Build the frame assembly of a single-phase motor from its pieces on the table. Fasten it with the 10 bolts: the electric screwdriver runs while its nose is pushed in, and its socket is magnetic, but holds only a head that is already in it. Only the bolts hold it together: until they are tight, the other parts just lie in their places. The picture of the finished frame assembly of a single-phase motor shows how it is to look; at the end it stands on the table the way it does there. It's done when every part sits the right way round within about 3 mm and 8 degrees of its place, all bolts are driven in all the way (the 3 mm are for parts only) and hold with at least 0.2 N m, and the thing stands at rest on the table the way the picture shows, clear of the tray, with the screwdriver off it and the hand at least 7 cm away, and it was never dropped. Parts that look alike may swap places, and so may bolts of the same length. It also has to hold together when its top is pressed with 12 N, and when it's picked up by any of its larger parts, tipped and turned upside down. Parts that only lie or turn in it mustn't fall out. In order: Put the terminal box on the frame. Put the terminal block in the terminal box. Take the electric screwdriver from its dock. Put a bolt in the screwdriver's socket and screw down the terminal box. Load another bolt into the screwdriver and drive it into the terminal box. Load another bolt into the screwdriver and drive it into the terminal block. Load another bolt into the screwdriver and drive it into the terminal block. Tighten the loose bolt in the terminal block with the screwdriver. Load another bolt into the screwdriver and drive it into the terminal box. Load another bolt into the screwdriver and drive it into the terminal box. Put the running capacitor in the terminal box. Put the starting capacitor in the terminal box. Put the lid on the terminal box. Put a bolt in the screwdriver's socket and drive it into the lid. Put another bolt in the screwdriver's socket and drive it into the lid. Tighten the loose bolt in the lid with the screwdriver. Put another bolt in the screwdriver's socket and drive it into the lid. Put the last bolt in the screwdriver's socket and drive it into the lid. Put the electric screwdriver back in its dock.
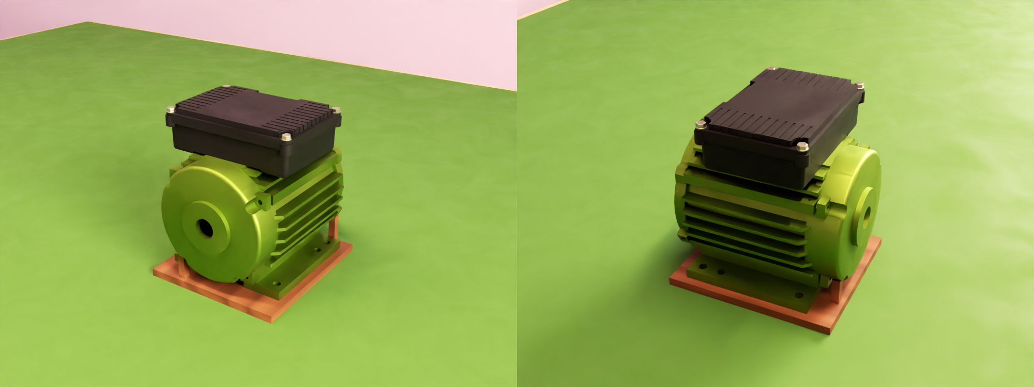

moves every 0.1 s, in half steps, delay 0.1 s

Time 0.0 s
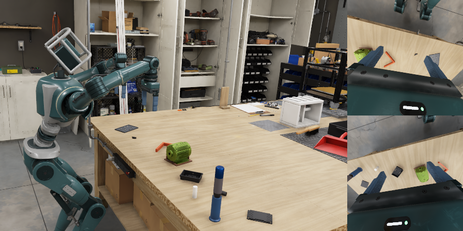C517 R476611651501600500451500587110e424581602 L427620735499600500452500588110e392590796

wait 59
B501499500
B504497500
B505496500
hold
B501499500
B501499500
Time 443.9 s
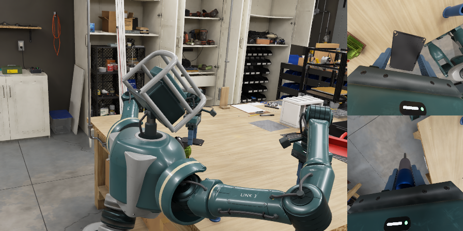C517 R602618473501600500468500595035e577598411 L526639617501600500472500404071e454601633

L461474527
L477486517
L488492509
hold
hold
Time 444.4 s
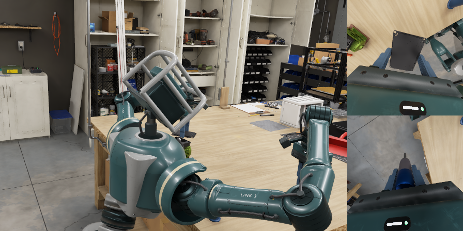C517 R602618473501600500468500595035e577598411 L520635621500600500472500404071e449603632

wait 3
B500501500
B500504500
B500508500
B500513500
B500517500
B500521500
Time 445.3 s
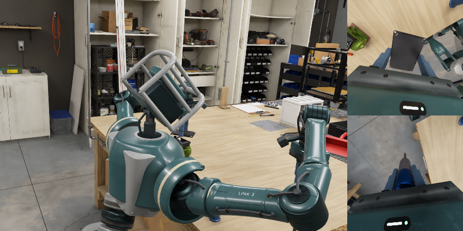C517 R599618478501600500468500595035e574598415 L517635625500600500472500404071e447603637

B500524500
B500527500
B500531500
B500533500
B500535500
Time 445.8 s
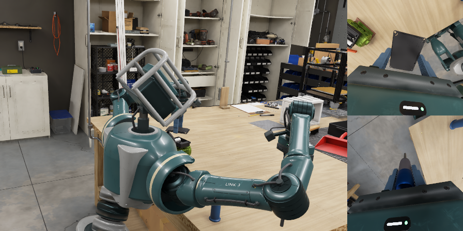C517 R593618489501600500468500595035e567598428 L511635637500600500472500404071e440603650

B500537500
B500538500
B500538500
B500538500
B500538500
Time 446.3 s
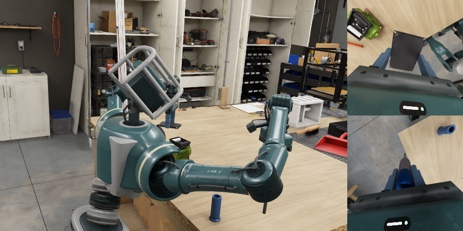C517 R582618509501600500468500595035e557598446 L500635656500600500472500404071e430603668

B500537500
B500535500
B500534500
B500531500
B500528500
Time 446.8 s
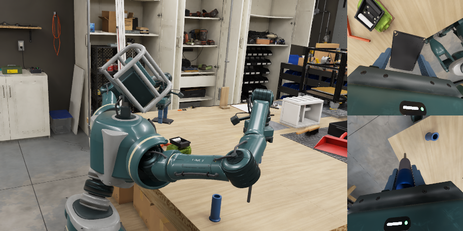C517 R574618524501600500468500595035e548598462 L492635671500600500472500404071e420603684

B500525500
B500522500
B500518500
B500514500
B500510500
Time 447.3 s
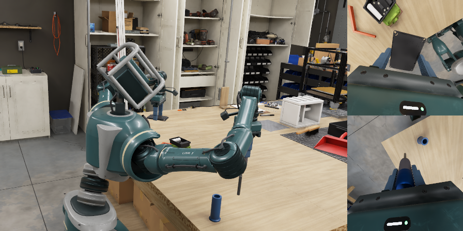C517 R568618535501600500468500595035e543598472 L486635682500600500472500404071e415603694

B500505500
hold
hold
hold
hold
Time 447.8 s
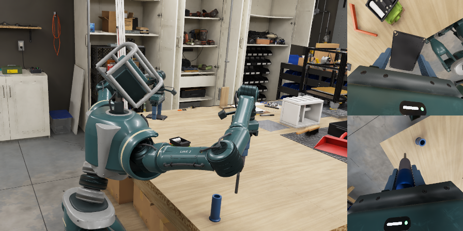C517 R567618536501600500468500595035e542598473 L485635683500600500472500404071e415603695

hold
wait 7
L508504506500502500500
L522510516500508500500
L541522528500514500500
L560532540500520500500
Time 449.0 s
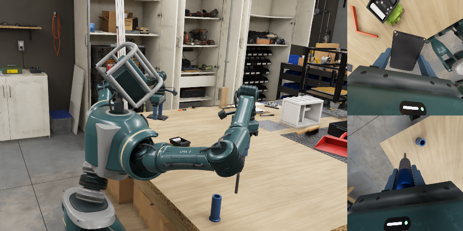C517 R567618536501600500468500595035e542598473 L490637687500600500467500406071e418602695

L573542549500524500500
L580546554502528500500
L582546555502528498500e569496499
L582544555502528498500
L582544553502528498500
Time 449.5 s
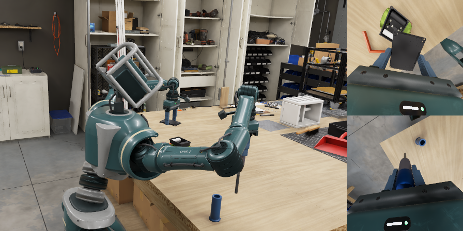C517 R567618536501600500468500595035e542598473 L511649700500600500445499417071e436601695

L583546551502530500500
L581546551502528500500
L577544550502526498500
L561536542502520498500
L543526529502514498500
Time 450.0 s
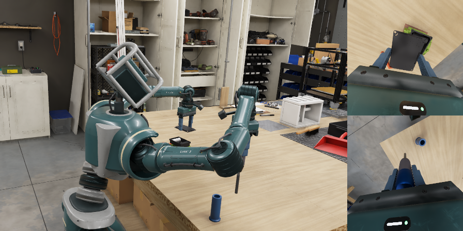C517 R567618536501600500468500595035e542598473 L530661713499600499427499432071e459606691

L529516518502510500500
L517510511502506500500
L508504506
hold
hold
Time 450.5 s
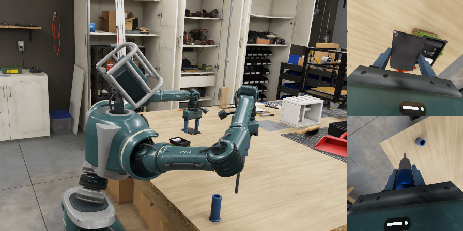C517 R567618536501600500468500595035e542598473 L535663716500600501423500436071e465608688

hold
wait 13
L500500500498502500500
hold
L500500500500500500500
L495502495
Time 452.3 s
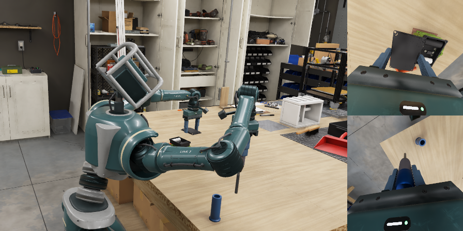C517 R567618536501600500468500595035e542598473 L535663716500600500423500436071e465608688

L482504486
L467508473
L450514460
L445518455e430494524
L450518460
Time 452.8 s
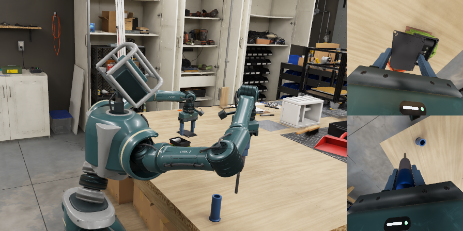C517 R567618536501600500468500595035e542598473 L524667707500600501423500436071e451608693

L462518470498500500500
L475518481
L485518489498500500500
L492514494
L497508497
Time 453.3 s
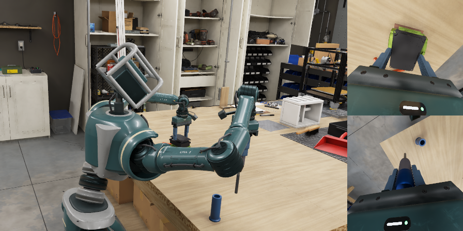C517 R567618536501600500468500595035e542599473 L519671703500600500423500436071e444609695

hold
hold
L500500500
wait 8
L500504500
L500508498
L500508498
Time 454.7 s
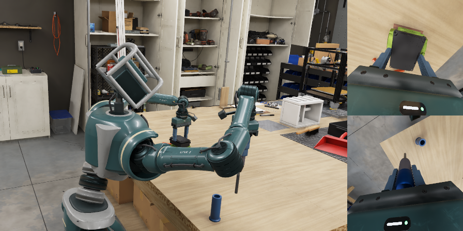C517 R567618536501600500468500595035e542599473 L519672702500600500423500436071e444609696

L500506500
L500506500
L500500500
hold
hold
hold
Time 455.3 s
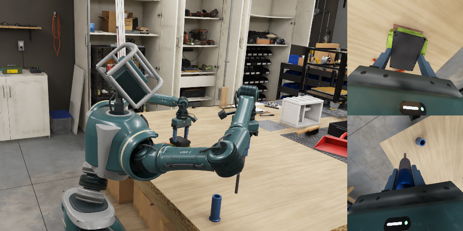C517 R567618536501600500468500595035e542599473 L519673702500600500423500436071e445610696

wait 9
L498498500
L498496500
hold
L500502500
hold
L500504502
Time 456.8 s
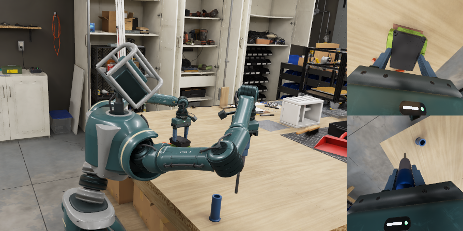C517 R567618536501600500468500595035e542599473 L519673702500600499423500436071e444610696

L500504500
hold
L500500500
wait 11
L498500500500500500514
L498500500500500500509
hold
hold
hold
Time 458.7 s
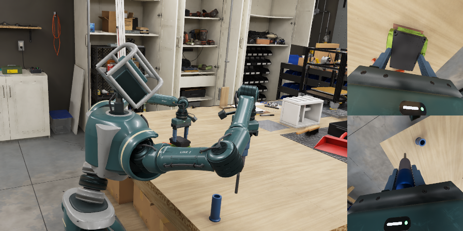C517 R567618536501600500468500595035e542599473 L519673703500600499423500436071e444610696

L500500500
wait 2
L500498500
L500488500
L500476500
L500466500
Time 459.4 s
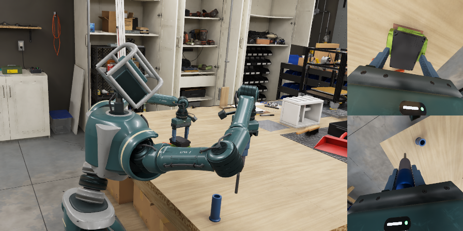C517 R567618536501600500468500595035e542599473 L519671703500600499423500436080e444609696

L500460500
L500464500
L500472500
L498484500
L498490500
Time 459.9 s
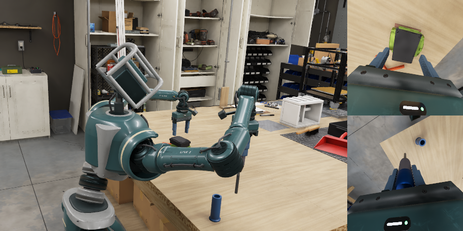C517 R567618536501600500468500595035e542599473 L519662703500600500423500436080e444606695

hold
hold
hold
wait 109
B500502500
B500505500
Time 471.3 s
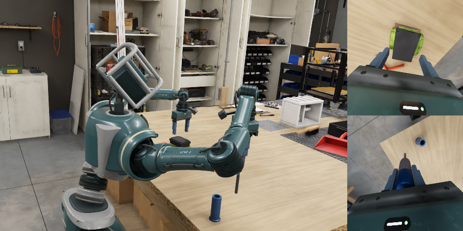C517 R567618536501600500468500595035e542599474 L519662703500600500423500436080e444606695

B500507500
B500510500
B500512500
B500515500
B500518500
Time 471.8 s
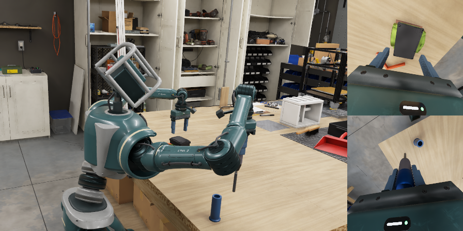C517 R564618541501600500468500595035e539599478 L516662708500600500423500436080e441606700

B500520500
B500522500
B500524500
B500526500
B500528500
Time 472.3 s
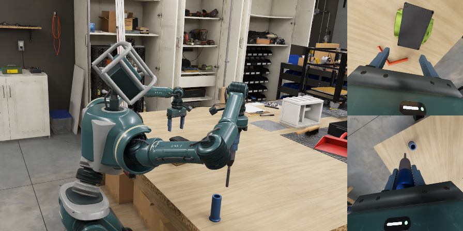C517 R559618550501600500468500595035e533599489 L511662717500600500423500436080e435606711

B500531499
B500532499
B500534500
B500535500
B500537500
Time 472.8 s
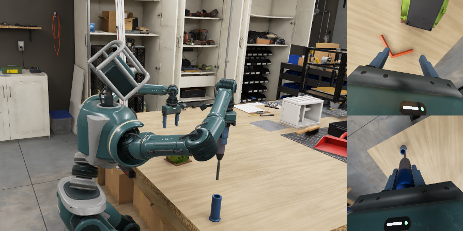C517 R551618565501600500468500595035e525599504 L503662732500600500423500436080e427606726

B500538500
B499538500
B499539500
B500540500
B500540500
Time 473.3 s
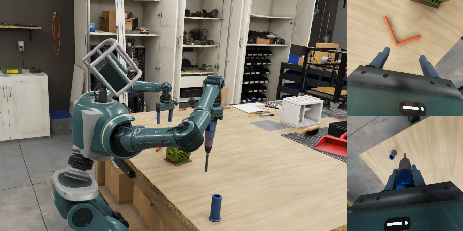C517 R539618585501600500468500595035e514599522 L491662752500600499423500436080e417606744

B500541499
B500540499
B500541500
B500540500
B500540500
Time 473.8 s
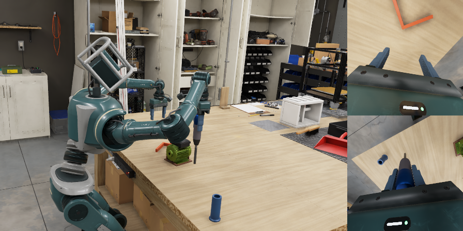C517 R530618602501600500468500595035e504599541 L482662769500600499423500436080e406606763

B500539500
B500538500
B500537499
B500537499
B500536500
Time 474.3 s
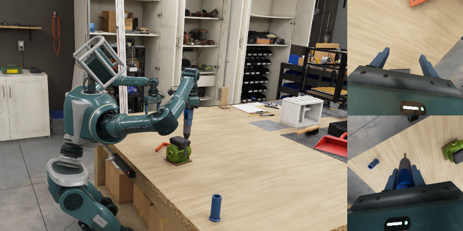C517 R520618620501600500468500595035e494599559 L472662787500600499423500436080e397606781

B500534500
B500532500
B500530500
B500529500
B500527500
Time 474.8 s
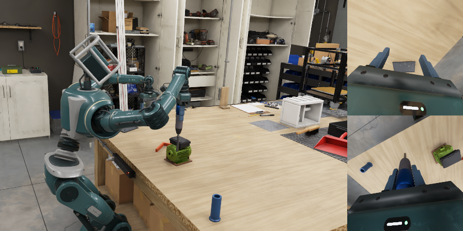C517 R511618635501600500468500595035e485599574 L464662802500600499423500436080e388606796

B500525500
B500523500
B500520500
B500517500
B500515500
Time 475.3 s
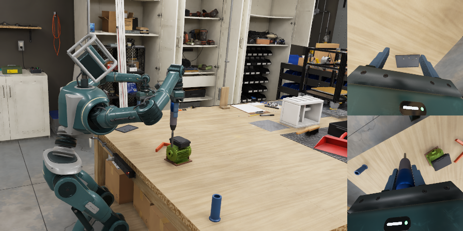C517 R505618646501600500468500595035e480599584 L458662813500600499423500436080e383606806

B500513500
B500510500
B500507500
B500505500
hold
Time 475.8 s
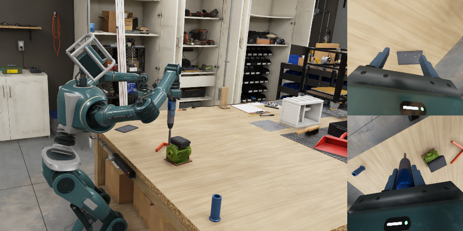C517 R503618651501600500468500595035e477599589 L455662818500600499423500436080e380606811

hold
hold
hold
hold
hold
hold
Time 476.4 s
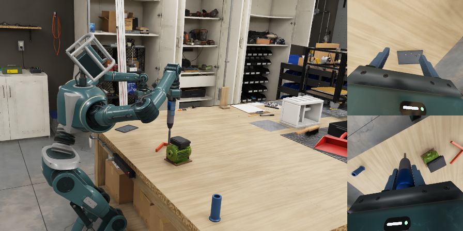C517 R503618651501600500468500595035e477599589 L455662818500600499423500436080e380606811

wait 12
L498500500500500500492
R499498513 L488510501502492502500
R497498531500502500500e508482517 L475522499505480505474
R498498556500504500500 L455538500511464512500
R498496574500504500500 L436552498514452517470
R497498589500506500500e525466564 L423564497515442521500
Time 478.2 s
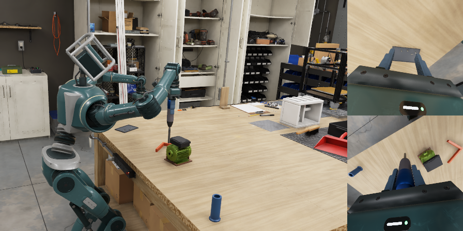C517 R502618664501600500471500596035e481594596 L444671818489599507445500416041e376607812

R498498599500506500500 L415568495514436526467
R498496601500506500500 L416570492510436526500
R496496601502506500500 L420570491508440525481
R496498601502506500500e513472585 L437572492504452520500
R499498603500506500500 L456572496501466514500
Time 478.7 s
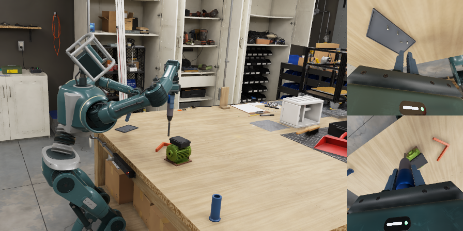C517 R502618691501600500476500597035e487586618 L424690816466594502494500400008e371614813

R499496603500506498500 L479560499500482508500e512516499
R497496603502506498500 L494544499
R496494599502506500500e497484595 L500524500
R496494599500506500500 L500516500
R495496595
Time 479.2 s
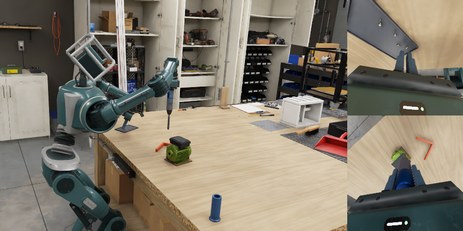C517 R501617716501600500481500598035e486581644 L422699816463593501499500400008e374617813

R495498587502504498500
R497496566502504500500
R498496544
R502498526500502500500
R501496514
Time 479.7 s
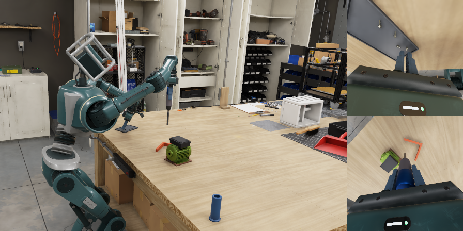C517 R500617732501600500484500599035e482582661 L422699816463593501499500400008e374617813

R499496506
hold
R500498500
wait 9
L498502500
L498504498500498500500
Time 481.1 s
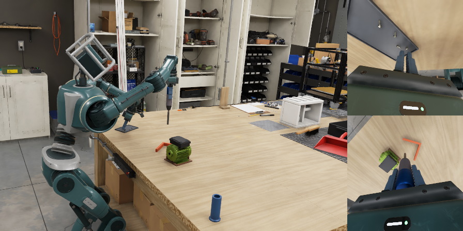C517 R500617733501600500484500599035e482582662 L422699816463593501499500400008e374617813

L498506498
L498508498500498502500
L500508498
L500508498
L500506500
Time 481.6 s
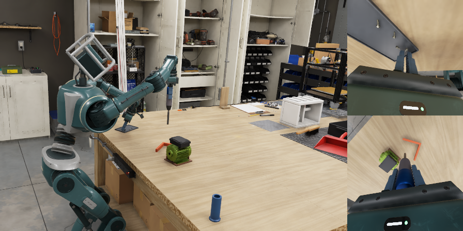C517 R500617733501600500484500599035e482582662 L422701816462593500500500400008e374618813

L500506502
L500506500
L500504500
L500500500
hold
hold
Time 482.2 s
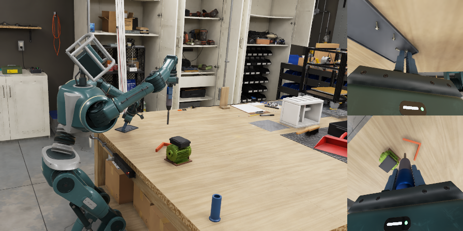C517 R500617733501600500484500599035e482582662 L422702816462593500500500400008e375618813

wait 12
L498500498500500500493
hold
hold
hold
hold
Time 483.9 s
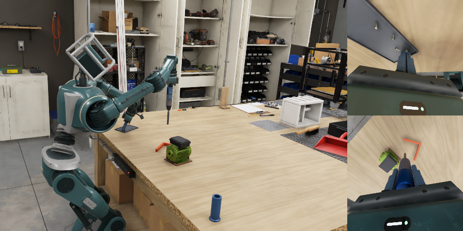C517 R500617733501600500484500599035e482582662 L421702816462593500500500400002e374618813

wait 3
L500494500
L500478502
L504462499500500498500
L507452494499502496500
L517450484500508492500
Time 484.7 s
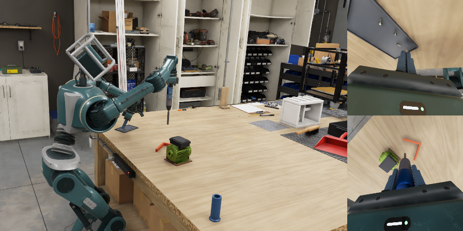C517 R500617733501600500484500599035e482582662 L422695816464593500500500400002e372616813

L534458468500514484500
L553468451499520476500
L571478435495524468500
L585482421494530462500e518490498
L584484417491532461500
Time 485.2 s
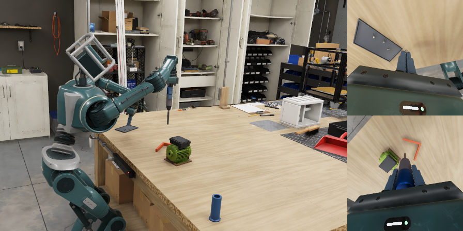C517 R500617733501600500484500599035e482582662 L440686799491600503477501403002e373613813

L580484416489532461500
L578482417485530462500
L580476416483530463500
L579476414481532463500e527502494
L579476413480532466500
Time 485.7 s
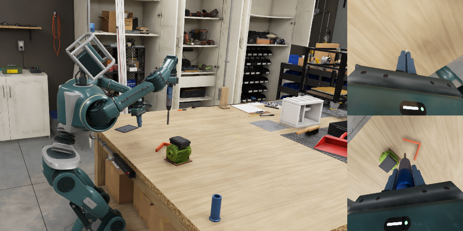C517 R500617733501600500484500599035e482582662 L462681776523596487450500413002e379613812

L579476413478530466500
L581476412476532466500
L581480416475532469500
L583480416473530469500
L581478414471530472500e557536479
